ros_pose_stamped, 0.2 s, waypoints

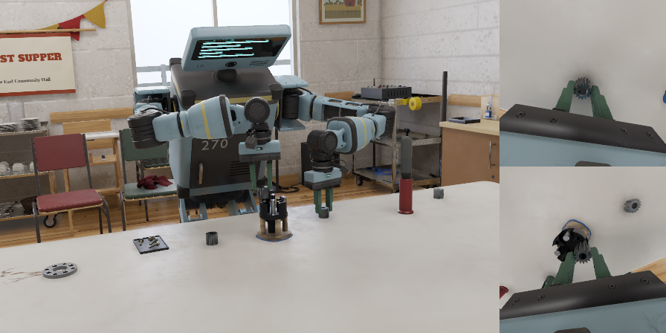R 530 -26 907, 1 2 -100, -34 -94 -2, 32. L 445 200 789, 1 0 -100, 26 -97 0, 31. Base. Camera 1865 -479 1247, -94 29 -20, 31 95 -5
right_pose: {position: {x: 0.5296, y: -0.0262, z: 0.9070}, orientation: {x: -0.985, y: 0.174, z: -0.005, w: 0.010}}
right_gripper: {position: 0.0315}
left_pose: {position: {x: 0.4450, y: 0.1997, z: 0.7887}, orientation: {x: -0.992, y: -0.130, z: -0.003, w: 0.000}}
left_gripper: {position: 0.0312}
base: {forward: 0.0000, left: 0.0000, turn_left: 0.000}

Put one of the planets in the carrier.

right_pose: {position: {x: 0.5296, y: -0.0270, z: 0.8968}, orientation: {x: -0.984, y: 0.178, z: -0.001, w: 0.005}}
right_gripper: {position: 0.0000}
left_pose: {position: {x: 0.4449, y: 0.1997, z: 0.7891}, orientation: {x: -0.992, y: -0.130, z: 0.000, w: 0.000}}
left_gripper: {position: 0.0012}
base: {forward: 0.0000, left: 0.0004, turn_left: 0.000}
